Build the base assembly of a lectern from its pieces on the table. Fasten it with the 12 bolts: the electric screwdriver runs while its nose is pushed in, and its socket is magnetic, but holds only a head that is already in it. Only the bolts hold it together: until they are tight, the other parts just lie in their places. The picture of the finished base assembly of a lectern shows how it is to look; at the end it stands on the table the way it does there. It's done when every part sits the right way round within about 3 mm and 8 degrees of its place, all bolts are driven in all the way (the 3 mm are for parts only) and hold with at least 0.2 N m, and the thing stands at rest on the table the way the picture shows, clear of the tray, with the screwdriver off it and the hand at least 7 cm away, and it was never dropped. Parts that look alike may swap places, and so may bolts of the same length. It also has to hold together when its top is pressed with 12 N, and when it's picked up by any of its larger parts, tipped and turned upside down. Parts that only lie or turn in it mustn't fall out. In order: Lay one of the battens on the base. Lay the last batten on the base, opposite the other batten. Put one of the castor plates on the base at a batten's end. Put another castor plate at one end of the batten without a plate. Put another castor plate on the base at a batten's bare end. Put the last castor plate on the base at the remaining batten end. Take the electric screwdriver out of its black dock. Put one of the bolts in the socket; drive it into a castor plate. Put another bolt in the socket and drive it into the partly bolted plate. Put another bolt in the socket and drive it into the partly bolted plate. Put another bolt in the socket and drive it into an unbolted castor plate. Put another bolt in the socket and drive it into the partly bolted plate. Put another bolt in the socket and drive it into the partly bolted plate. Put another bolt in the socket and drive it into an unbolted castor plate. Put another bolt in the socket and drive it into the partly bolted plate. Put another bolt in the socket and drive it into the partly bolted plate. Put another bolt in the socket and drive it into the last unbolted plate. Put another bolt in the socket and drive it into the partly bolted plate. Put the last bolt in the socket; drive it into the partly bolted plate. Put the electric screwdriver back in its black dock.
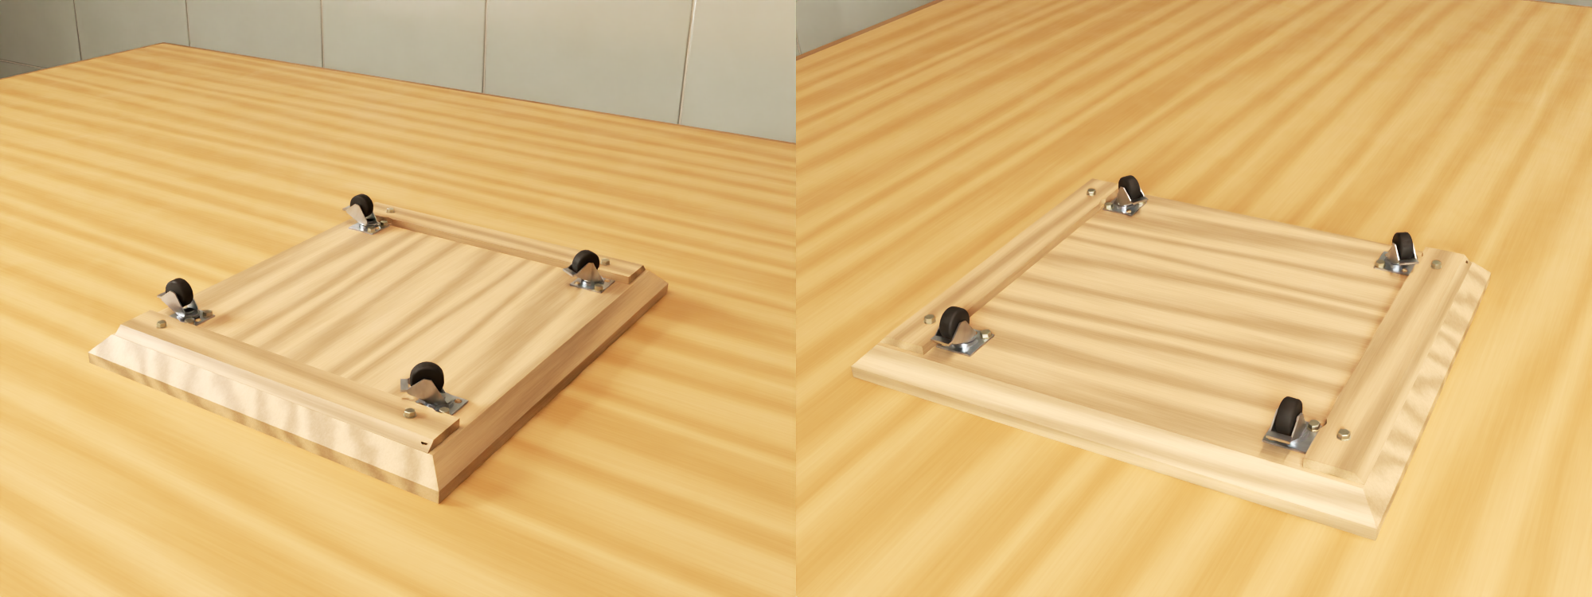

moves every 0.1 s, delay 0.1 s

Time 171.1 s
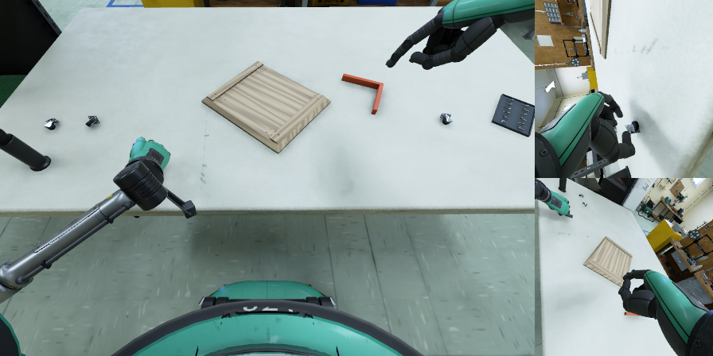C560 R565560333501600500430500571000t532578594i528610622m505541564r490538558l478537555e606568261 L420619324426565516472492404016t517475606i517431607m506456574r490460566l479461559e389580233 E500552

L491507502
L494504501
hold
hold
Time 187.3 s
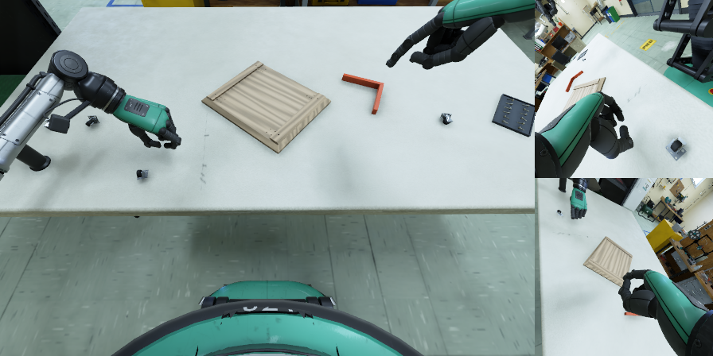C560 R565560333500600500430500571000t532578594i528610622m505541564r490538558l478537555e606568261 L431613333502600501400502504000t518461601i520445601m506456571r490460563l479461557e386568254 E500552

L469505476499488497500t499512505m500501504r500499503l500500502
L476509483499490499500t499511504
L487512491m500500502r500500502l500500501
L496514497l500500501
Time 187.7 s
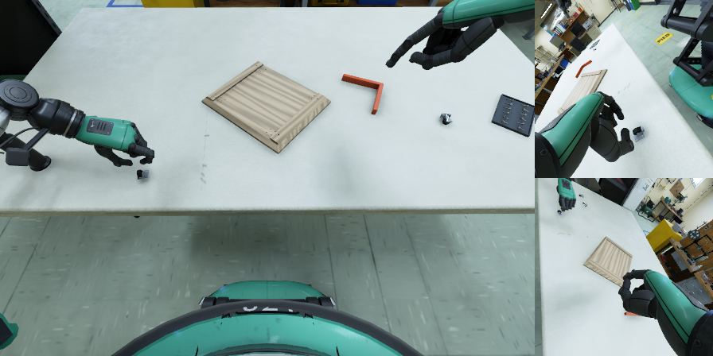C560 R565560333500600500430500571000t532578594i528610622m505541564r490538558l478537555e606568261 L419616324505600501401505487010t517471606i518435608m507457574r490459565l479461558e379563242 E500552

L500515499500500500500
L500514499
L501510499
L501507500
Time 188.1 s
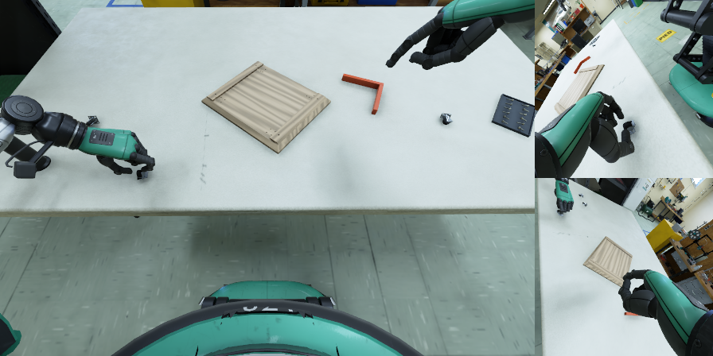C560 R565560333501600500430500571000t532578594i528610622m505541564r490538558l478537555e606568261 L418622323505600501401505487011t517472606i518435608m507457574r490460566l479461559e380565242 E500552

hold
hold
hold
hold
hold
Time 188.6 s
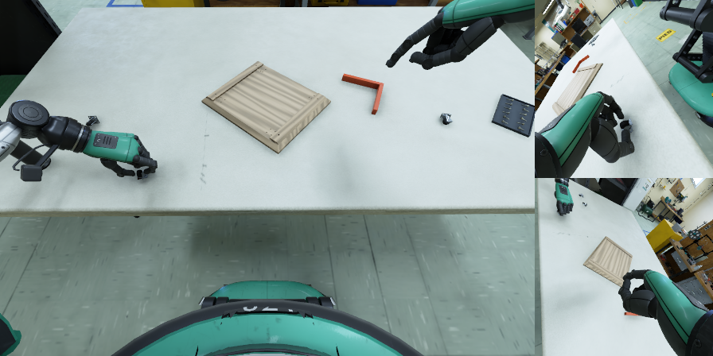C560 R565560333501600500430500571000t532578594i528610622m505541564r490538558l478537555e606568261 L418623323505600501401505487011t517472606i518435608m507457574r490460566l479461559e380566242 E500552

hold
L500501500
L500503500
L500504500
L500504500
L500503500
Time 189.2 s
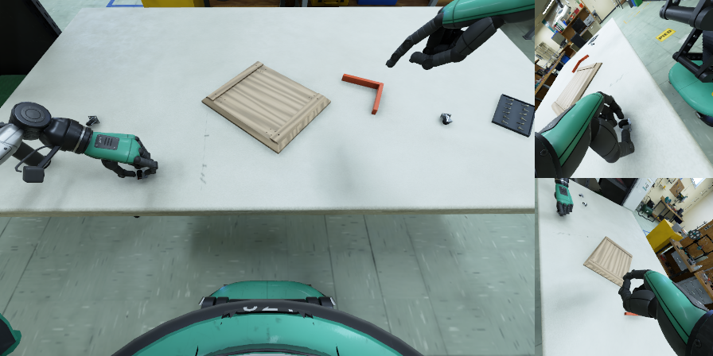C560 R565560333501600500430500571000t532578594i528610622m505541564r490538558l478537555e606568261 L418625323505600501401505487011t517472606i518435608m507457574r490460566l479461559e381567242 E500552

hold
hold
Lt500497500i500504500
Lt500499500i500502499
Lt500496499i500504498m500500498r500500498l500500499
